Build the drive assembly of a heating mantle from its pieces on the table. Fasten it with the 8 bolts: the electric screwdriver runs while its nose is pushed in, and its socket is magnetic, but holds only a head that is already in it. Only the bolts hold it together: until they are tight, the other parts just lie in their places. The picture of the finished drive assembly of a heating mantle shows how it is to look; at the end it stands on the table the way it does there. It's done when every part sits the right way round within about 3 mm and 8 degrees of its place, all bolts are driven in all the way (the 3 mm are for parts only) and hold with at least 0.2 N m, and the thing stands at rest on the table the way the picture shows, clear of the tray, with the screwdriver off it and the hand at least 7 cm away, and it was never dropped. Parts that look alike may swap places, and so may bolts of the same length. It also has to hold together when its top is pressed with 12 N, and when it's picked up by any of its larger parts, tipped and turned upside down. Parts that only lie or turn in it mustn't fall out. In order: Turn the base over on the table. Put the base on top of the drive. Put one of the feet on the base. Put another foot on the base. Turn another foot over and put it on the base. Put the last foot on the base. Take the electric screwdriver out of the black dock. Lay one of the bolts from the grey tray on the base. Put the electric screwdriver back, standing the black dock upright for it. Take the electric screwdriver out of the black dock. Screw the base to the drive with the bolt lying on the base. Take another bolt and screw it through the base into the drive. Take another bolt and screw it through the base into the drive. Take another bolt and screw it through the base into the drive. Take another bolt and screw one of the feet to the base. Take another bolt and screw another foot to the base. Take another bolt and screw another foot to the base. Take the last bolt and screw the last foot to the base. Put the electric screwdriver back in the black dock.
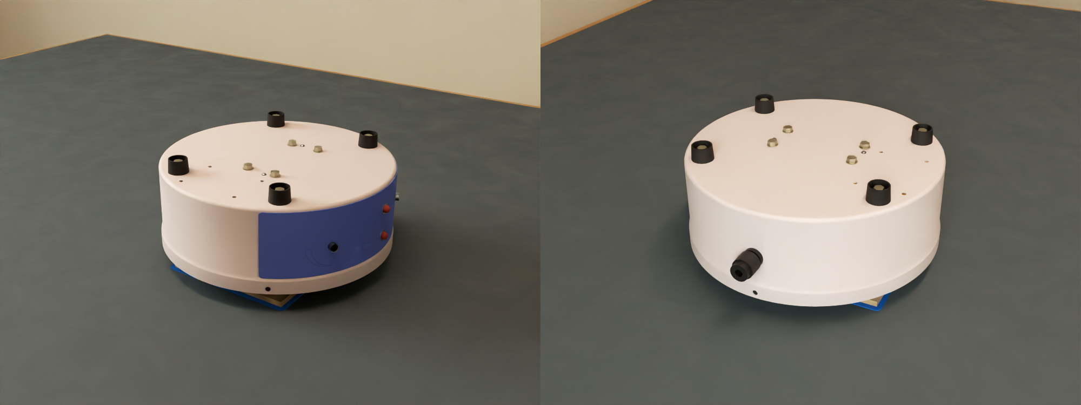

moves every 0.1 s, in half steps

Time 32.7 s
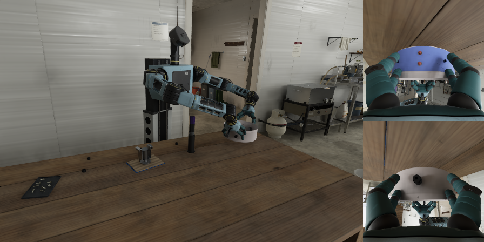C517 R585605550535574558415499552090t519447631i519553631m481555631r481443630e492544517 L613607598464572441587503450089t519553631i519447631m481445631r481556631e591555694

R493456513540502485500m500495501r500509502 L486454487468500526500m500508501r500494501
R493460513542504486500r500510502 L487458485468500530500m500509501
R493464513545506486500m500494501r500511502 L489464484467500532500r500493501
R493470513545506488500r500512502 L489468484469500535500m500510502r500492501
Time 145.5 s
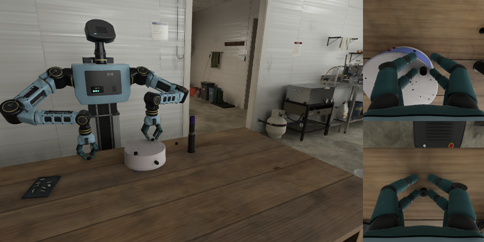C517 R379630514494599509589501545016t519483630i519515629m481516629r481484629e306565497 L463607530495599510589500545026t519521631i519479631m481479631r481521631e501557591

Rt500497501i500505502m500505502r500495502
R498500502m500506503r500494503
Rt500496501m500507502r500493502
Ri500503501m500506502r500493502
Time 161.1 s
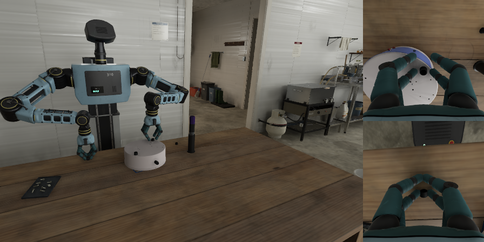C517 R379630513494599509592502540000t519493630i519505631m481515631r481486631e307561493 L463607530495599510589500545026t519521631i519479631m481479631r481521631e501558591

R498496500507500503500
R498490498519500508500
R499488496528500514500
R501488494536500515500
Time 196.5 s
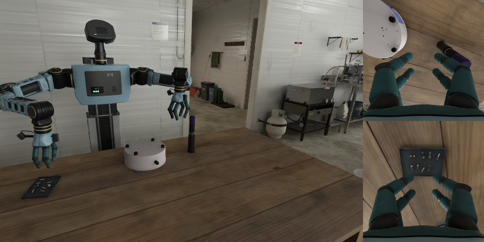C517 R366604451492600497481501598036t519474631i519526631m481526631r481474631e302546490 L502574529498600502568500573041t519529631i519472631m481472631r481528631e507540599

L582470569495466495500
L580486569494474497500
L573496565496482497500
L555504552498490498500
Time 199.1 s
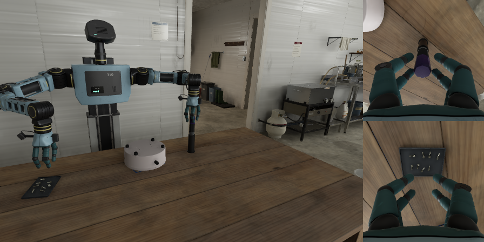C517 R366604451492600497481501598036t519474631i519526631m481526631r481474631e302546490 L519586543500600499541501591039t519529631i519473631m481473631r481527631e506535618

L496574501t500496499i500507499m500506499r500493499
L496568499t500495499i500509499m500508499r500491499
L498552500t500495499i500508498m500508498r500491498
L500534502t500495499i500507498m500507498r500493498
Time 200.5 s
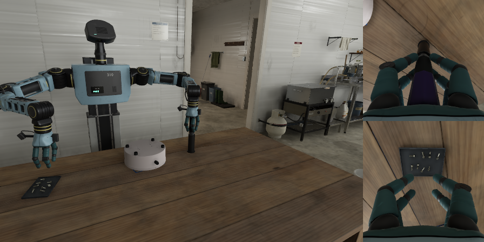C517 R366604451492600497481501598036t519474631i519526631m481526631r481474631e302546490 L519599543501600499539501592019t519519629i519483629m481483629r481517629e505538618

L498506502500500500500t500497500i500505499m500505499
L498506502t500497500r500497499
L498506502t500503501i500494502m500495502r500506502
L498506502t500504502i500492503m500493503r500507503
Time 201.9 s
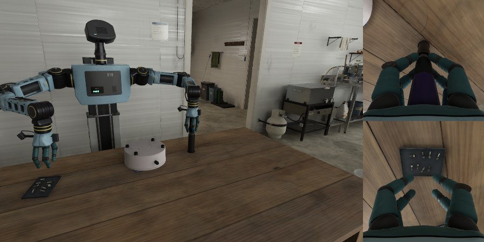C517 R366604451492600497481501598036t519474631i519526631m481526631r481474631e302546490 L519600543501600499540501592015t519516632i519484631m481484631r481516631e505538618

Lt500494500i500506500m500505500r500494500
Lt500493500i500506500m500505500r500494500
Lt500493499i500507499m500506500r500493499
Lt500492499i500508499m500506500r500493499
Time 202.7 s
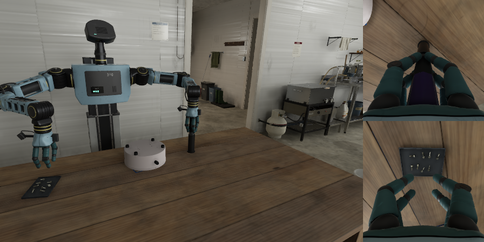C517 R366604451492600497481501598036t519474631i519526631m481526631r481474631e302546490 L519599543501600499540501592003t519509633i519489633m481488633r481511633e505538618

Lt499475486i500535478m500534479r500466479
Lt499474484i500537474m500537475r500463474
Li500536475r500465475
Lt499477486r500465476
Lm500534476
hold
L498494502
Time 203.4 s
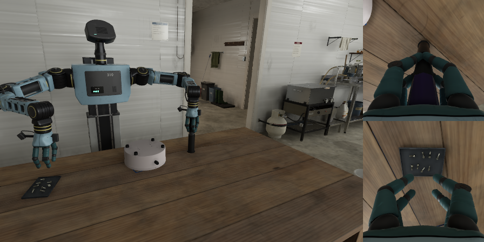C517 R366604451492600497481501598036t519474631i519526631m481526631r481474631e302546490 L519600543501600499540501592000t520505631i519492632m481492631r481508632e505538618

L497480504r500466476
L497458504
L499432504
L498412502
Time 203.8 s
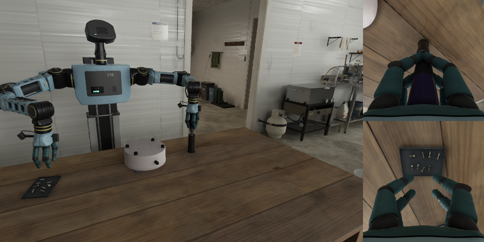C517 R366604451492600497481501598036t519474631i519526631m481526631r481474631e302546490 L520592543501600499539501592000t520504630i519492632m481493631r481508632e505537618

L498404502
L496402499m500533477
L496404497
L493406495
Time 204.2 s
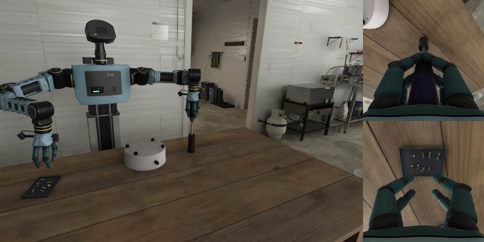C517 R366604451492600497481501598036t519474631i519526631m481526631r481474631e302546490 L519575543501600499540501592000t521504630i519492632m481493631r481508632e506535617

L487408491500502502500
L476414485497508506500
L452436472484524517500
L428464462474542528500
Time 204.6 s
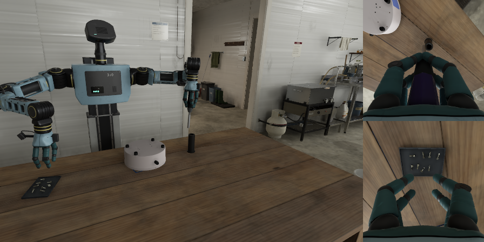C517 R366604451492600497481501598036t519474631i519526631m481526631r481474631e302546490 L514562539495600494547508588000t521504630i519492632m481493631r481508632e507535613

L409486456465550532500
L401498452461554533500
L395506453457552532500
L395510453455550530500
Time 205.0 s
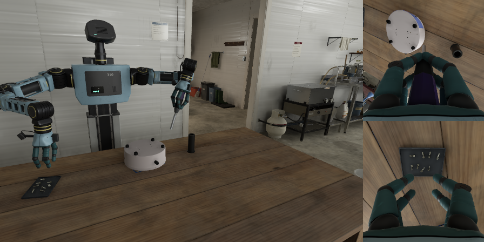C517 R366604451492600497481501598036t519474631i519526631m481526631r481474631e302546490 L497562530471593477567537564000t521504630i519492632m481494631r481508632e506535614

L405510455457542524500
L422508460462536519500
L445506471473524513500
L465502483482516509500
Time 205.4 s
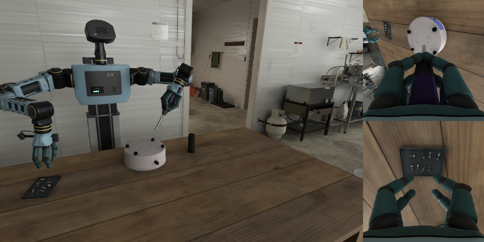C517 R366604451492600497481501598036t519474631i519526631m481526631r481474631e302546490 L484564523456583466573555540000t521504630i519492632m481494631r481508632e506537615

L481500492
hold
hold
hold
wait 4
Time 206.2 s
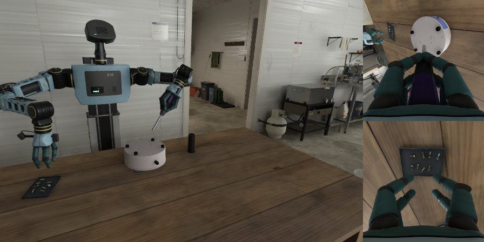C517 R366604451492600497481501598036t519474631i519526631m481526631r481474631e302546490 L482564522454582465573557537000t521504630i519492632m481494631r481508632e506537615

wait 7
Rt500498500i500502500m500502500r500498500
Rt500490502i500510502m500510502r500489502
Rt500476503i500524503m500524503r500475503
Rt500467500i500533500m500530501r500466500
Rt500474498i500530498m500531498r500469498
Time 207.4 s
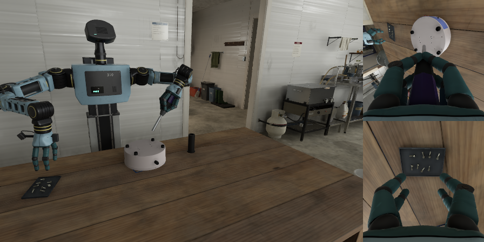C517 R366604451492600497481501598078t519452634i519545634m481545634r481454634e302546490 L482564522454582465573557537000t521504630i519492632m481494631r481508632e506537615

Rt500482497i500521497m500521497
hold
hold
hold
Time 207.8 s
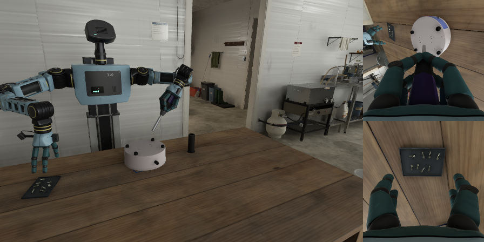C517 R366604451492600497481501598112t519434631i519567631m481565631r481434631e302546490 L482564522454582465573557537000t521504630i519492632m481494631r481508632e506537615

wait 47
Rt500510500i500490500m500491500r500509500
R500502502t500512500i500488500m500488500r500512500
R500506502i500489500m500489500
R498512502t500510499i500490499m500490499r500510499
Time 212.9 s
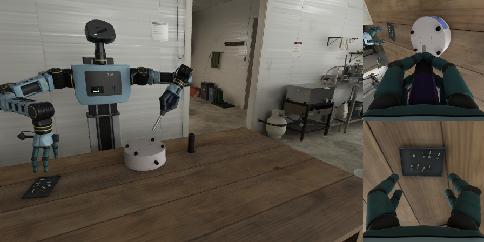C517 R366605451492600497481501598095t519445632i519556632m481555632r481445632e302546490 L482564522454582465573557537000t521504630i519492632m481494631r481508632e506537615

R498512502500494500500t500510499i500489499m500490499r500510499
R495508503500482498500t500511495i500489497m500489496r500511497
R493502505503464496500t500513488i500488490m500488489r500511490
R489500504503444494500t500517483i500484484m500483483r500515485 L497496504
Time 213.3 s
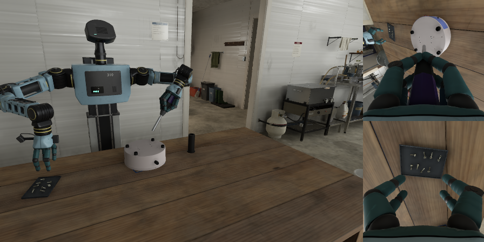C517 R366606451494600497468501595063t519462624i519541626m481540625r481459626e302546490 L482564522454582465573557537000t521504630i519492632m481494631r481508632e506537615

R487500504503428494500t500514485i500485484m500485484r500515484
R487502504503416494500t500510489i500488487m500488488r500512487
R487504504503412493500t500508494i500491491m500491492r500509491
R485508503502410492500t500507497i500492495m500492495r500508494
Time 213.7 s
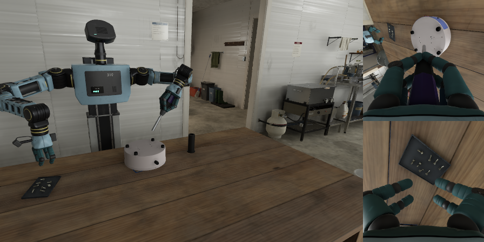C517 R363607452499600497426501567034t518476610i519526611m481525611r481474611e299545492 L482564523454582465573557537000t521504630i519492632m481494631r481508632e506537616

R485512503500410492500t500503499i500496498m500496498r500507497
R485514505499410494500t500503500i500497499m500497499r500503499
R487516506497410493500t500501499m500499499r500501499
R489518506498410491500t500503499i500496498m500496498r500503498
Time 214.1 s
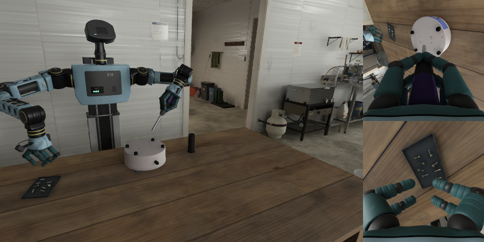C517 R361610453505600498402505518027t519480609i519522609m481522609r481478609e295545494 L482564523454582465573557537000t521504630i519492632m481494631r481508632e506537615

R489520506496410491500t500503498i500495497m500495497r500505497
R487522504495410493500r500504498
R487522504493410493500t500499501i500500501m500501501r500500501
R487522504493410493500m500502502
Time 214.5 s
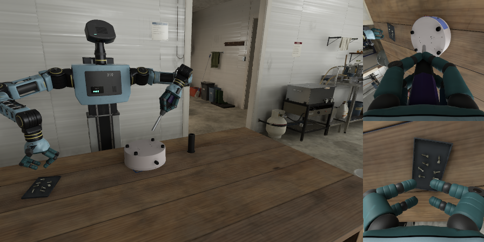C517 R358614454510599499408509463022t519481608i519519608m481518607r481481608e293545496 L482564523454582465573557537000t521504630i519492632m481494631r481508632e506537615

R489522506491412492500
R489524504489412492500
R487524504489412492500
R487522502487410491500e491496506
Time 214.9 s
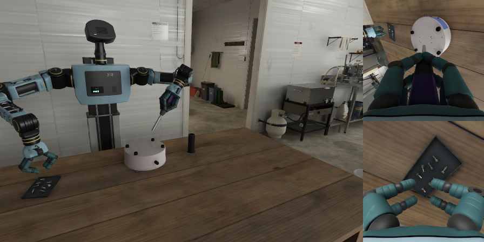C517 R356618454515599500436510424024t519480609i519520609m481520609r481480609e290546498 L482564523454582465573557537000t521504630i519492632m481494631r481508632e506537615

R489522504487410491500
R489522502485412491500
R489524502487420493500
R489534502489440496500
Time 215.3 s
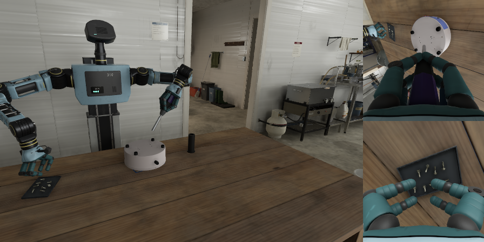C517 R353623453519598502489504401024t519480609i519520609m481520609r481480609e289545499 L482564523454582465573557537000t521504630i519492632m481494631r481508632e506537615

R491540502493462497500
R495542503
R497534504
R499520504
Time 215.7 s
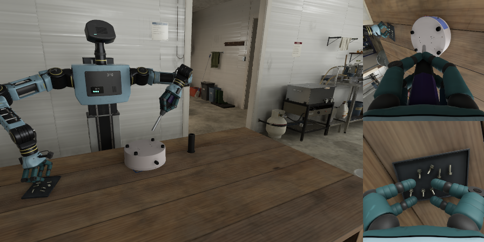C517 R353630453520598502501502400024t519480609i519520609m481520609r481480609e289548499 L482564523454582465573557537000t521504630i519492632m481494631r481508632e506537615

hold
hold
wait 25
R498504502t500505500i500495500m500495500r500505500
R498514502
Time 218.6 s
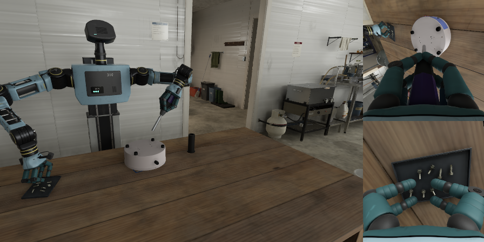C517 R353630453520598502501501400022t519481609i519519609m481519609r481481609e289548499 L482564523454582465573557537000t521504630i519492632m481494631r481508632e506537615

R498520502500502500500t500505500i500495500m500495500
R500520502t500501500i500499500m500499500r500501500
R500514502t500503498i500496498m500496498r500504498
Rt500504497i500493496m500494496r500507496
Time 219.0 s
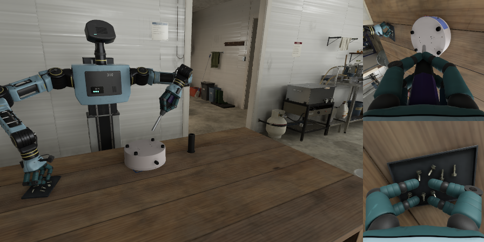C517 R353634453520598502500502400013t519486609i519515609m481515609r481485609e290549499 L482564523454582465573557537000t521504630i519492632m481494631r481508632e506537615

Rt500505497i500492495m500492495r500508495
R500500502t500504498i500494496r500506497
Rt500502499i500497499m500497499r500503499
Rt500503500i500497500m500497500r500503500
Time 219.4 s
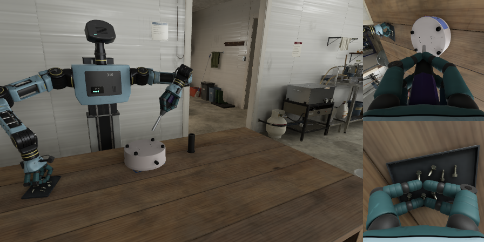C517 R353634453520598502500502400000t519491606i519507604m481508604r481493605e291549499 L482564523454582465573557537000t521504630i519492632m481494631r481508632e506537615

R498500502m500497500
Rt500503500i500497500r500503500
Rt500503499i500497499m500496499r500504499
Rt500503499i500497499
Ri500496498
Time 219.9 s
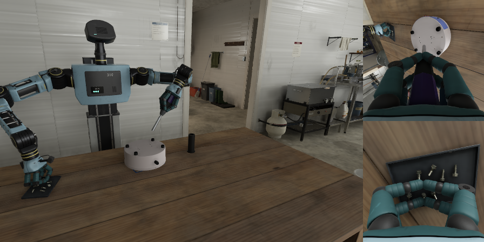C517 R353634453520598502500502400000t519493606i519506606m481506606r481494606e291549499 L482564523454582465573557537000t521504630i519492632m481494631r481508632e506537615

R500500502t500503499m500496498r500504498
Ri500496498m500496498
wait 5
Rt500503498i500495497m500495497r500505497
R500492502t500506496i500492494m500491494r500509494
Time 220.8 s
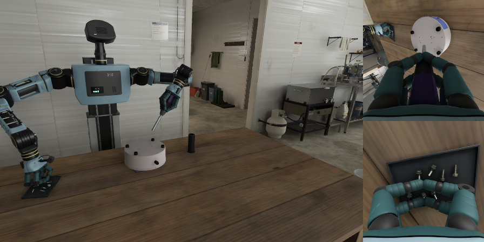C517 R353634453520598502500502400000t519494607i519505606m481506606r481494606e291549499 L482564523454582465573557537000t521504630i519492632m481494631r481508632e506537615

R500482502i500491493m500491493r500509493
R500476502
R498478502
hold
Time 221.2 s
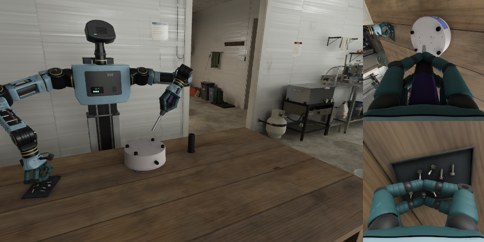C517 R353631453520598501500501400000t519494607i519505606m481506607r481494607e290548499 L482564523454582465573557537000t521504630i519492632m481494631r481508632e506537615

hold
R500498500
hold
R500498502
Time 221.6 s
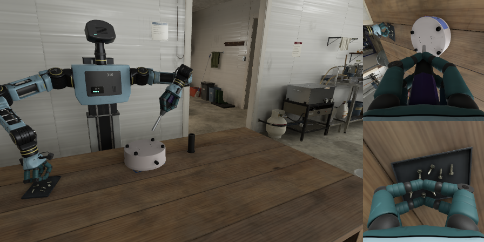C517 R353631453520598502500502400000t519494607i519505606m481506607r481494607e290548499 L482564523454582465573557537000t521504630i519492632m481494631r481508632e506537615

hold
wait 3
R502498502
R513488505500498500500
R528476512500494500500
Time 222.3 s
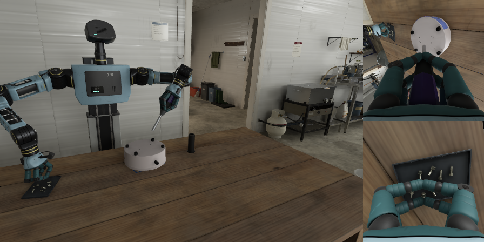C517 R354630454520598502500502400000t519494607i519505606m481506607r481494607e290548499 L482564523454582465573557537000t521504630i519492632m481494631r481508632e506537615

R549460522500490500500
R567448533500486500500
R582442540500482500500
R591442544500480502500
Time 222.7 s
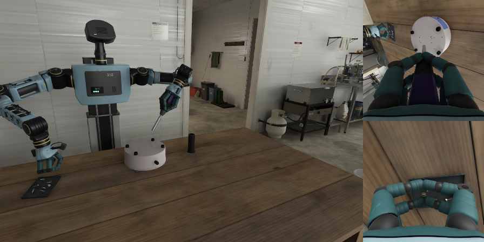C517 R364622458520598503508501400000t519494607i519505606m481506607r481494607e293548497 L482564523454582465573557537000t521504630i519492632m481494631r481508632e506537615

R597446543500480502500
R601450544500482500500
R605454545500480500500
R609458548500476500500
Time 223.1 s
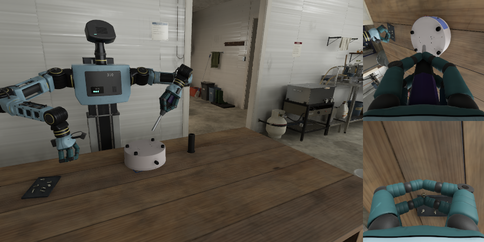C517 R382613466519598505520501402000t519494607i519505606m481506607r481495607e303549491 L482564523454582465573557537000t521504630i519492632m481494631r481508632e506537615

R608464550502474500500
R608470550502474498500m500491492
R605476549500476498500
R603480547500476498500e595498482
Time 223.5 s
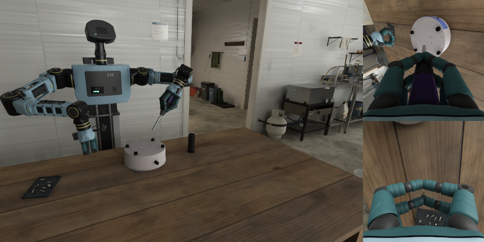C517 R402608474517598509535502406000t519494607i519505606m481506607r481495607e319551485 L482564523454582465573557537000t521504630i519492632m481494631r481508632e506537615

R603482547500476498500
R607484547500474498500
R607484547498474498500
R605484547498476498500
